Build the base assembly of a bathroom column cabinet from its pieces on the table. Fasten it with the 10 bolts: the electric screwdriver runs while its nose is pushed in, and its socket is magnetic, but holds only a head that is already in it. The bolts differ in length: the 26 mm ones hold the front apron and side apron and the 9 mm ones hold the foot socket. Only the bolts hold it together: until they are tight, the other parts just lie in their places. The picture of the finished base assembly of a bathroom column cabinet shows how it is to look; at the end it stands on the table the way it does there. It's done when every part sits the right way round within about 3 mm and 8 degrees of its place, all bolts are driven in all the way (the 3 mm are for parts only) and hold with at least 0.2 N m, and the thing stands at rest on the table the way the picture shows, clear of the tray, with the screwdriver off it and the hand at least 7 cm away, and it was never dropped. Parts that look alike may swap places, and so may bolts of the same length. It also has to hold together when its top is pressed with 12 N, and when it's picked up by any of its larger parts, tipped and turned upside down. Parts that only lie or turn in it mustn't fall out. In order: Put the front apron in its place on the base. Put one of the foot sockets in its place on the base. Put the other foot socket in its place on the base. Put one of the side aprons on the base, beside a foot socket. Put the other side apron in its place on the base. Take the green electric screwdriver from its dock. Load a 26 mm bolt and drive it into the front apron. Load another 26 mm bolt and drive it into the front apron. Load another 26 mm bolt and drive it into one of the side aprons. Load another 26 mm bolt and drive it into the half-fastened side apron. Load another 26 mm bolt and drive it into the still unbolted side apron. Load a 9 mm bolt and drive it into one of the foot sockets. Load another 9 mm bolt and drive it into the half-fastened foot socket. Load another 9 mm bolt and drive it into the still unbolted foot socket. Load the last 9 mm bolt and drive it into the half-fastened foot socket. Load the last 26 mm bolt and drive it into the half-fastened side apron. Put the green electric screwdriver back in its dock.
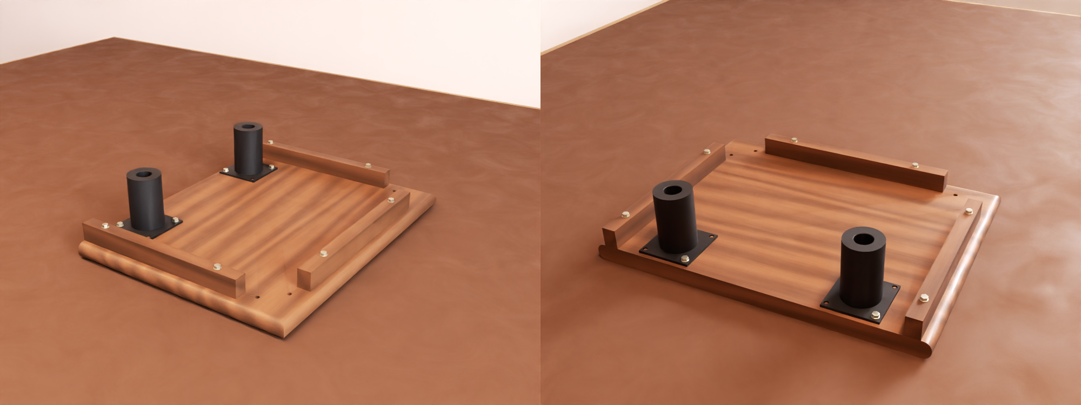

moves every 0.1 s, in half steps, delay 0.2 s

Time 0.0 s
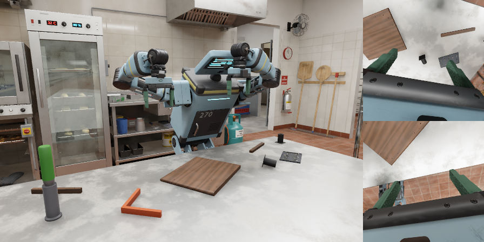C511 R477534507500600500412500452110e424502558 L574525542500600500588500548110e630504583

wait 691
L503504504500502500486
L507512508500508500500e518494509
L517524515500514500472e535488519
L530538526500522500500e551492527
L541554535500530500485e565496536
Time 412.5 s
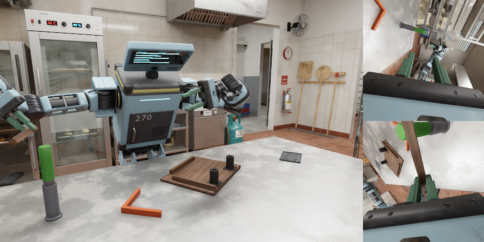C511 R383542430561577520427564477013e341532488 L504525457414527456477404487038e571538551

R596460531510496471500
R595458529510496469500
R595458529510496469500 L500500500
R596460531512496470500
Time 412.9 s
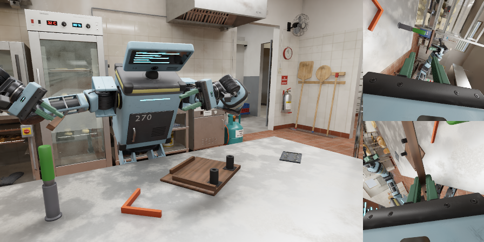C511 R404534437575561527443580480013e342535487 L503525456414526455477403487036e570538550

R595460533512496470500e519518489
R592460534510496471500
R592460531510496471500
R591466529512496470500
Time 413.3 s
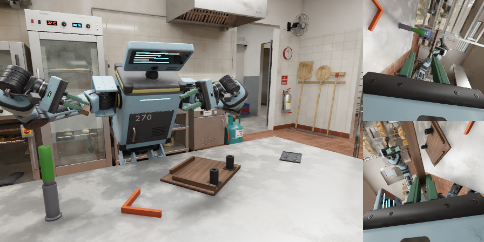C511 R425525444585540535462592486013e346539484 L502525456414526455477403487036e570538550

R589474528512496470500
R591490529511496472500e536538486
R590508530513496473500
R588526530513496473500
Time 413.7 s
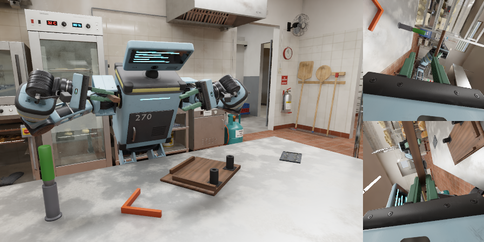C511 R445517450590519540483598493013e354546480 L503525456414526455477403487036e570538550

R586534529513496473500
R583534530513496473500
R577530529512496475500
R567528526511498478500
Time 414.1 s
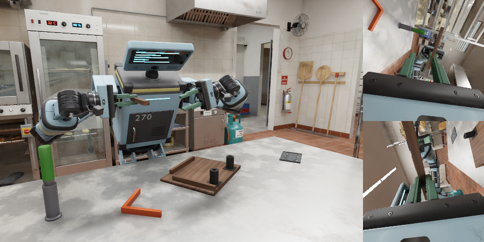C511 R464522457590496544503600503013e364558479 L503525456415526455477403487036e570538550

R552522521509498482500e553554515
R538516514506498487500
R522510506
R508504502501500498500
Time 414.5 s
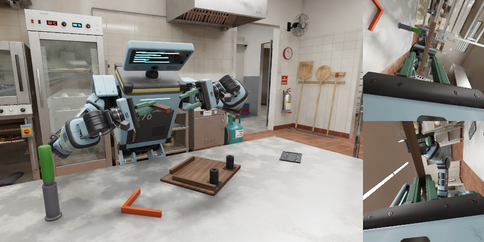C511 R479527463586477545520597511013e377572481 L503525456415526455477403487036e570538550

hold
hold
hold
hold
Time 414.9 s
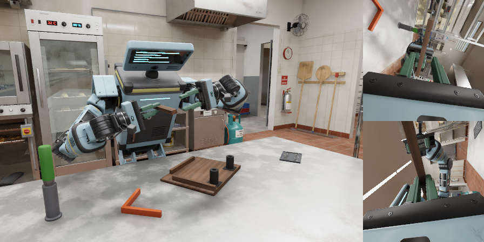C511 R482529463586474545523597512013e380574482 L503525456414526455477403487036e570538550

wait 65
L496500498
L491502496
L484504492
L476506490e491498491
L467508486
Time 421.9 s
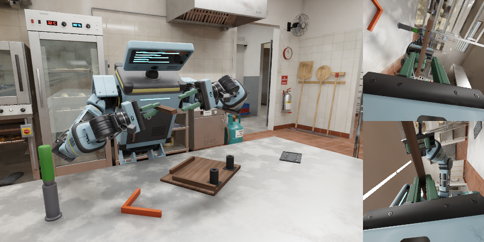C511 R482529463586474545523597512012e380574482 L501525456414526455477403487036e570538550

L463510484
L463510484499498502500
L468510484
L472508484
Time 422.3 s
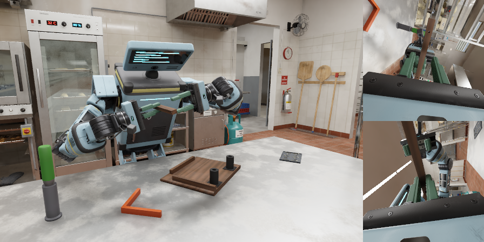C511 R482529463586474545523597512012e380574482 L494527453414526455477403487036e566538546

L478508487e486494487
L480506490
L487502494
L493502496
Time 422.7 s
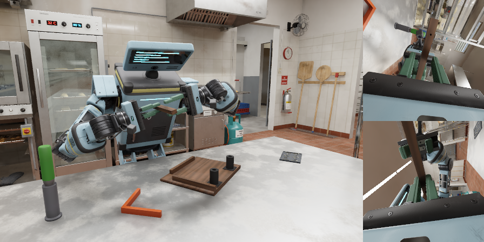C511 R482529463586474545523597512012e380574482 L488529449415525455478403487036e563538543

hold
hold
L500500500500500500463
hold
hold
